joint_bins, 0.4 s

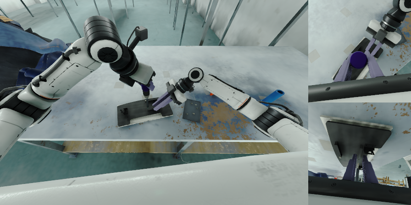R joints 46 36 -54 88 95 -71 117, 462 -51 46, -9 70 -71, -99 -13 0, 18. L joints 68 19 -58 115 57 -99 43, 464 -12 211, 39 -30 -87, -60 -80 0, 37. Torso joints 327. Base. Head -6 54. Camera 143 -8 527, 58 -6 -81, -10 -99 0

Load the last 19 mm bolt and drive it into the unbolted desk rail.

126 124 126 126 124 132 128 35 128 128 128 128 128 128 128 2 128 128 128 128 128 128
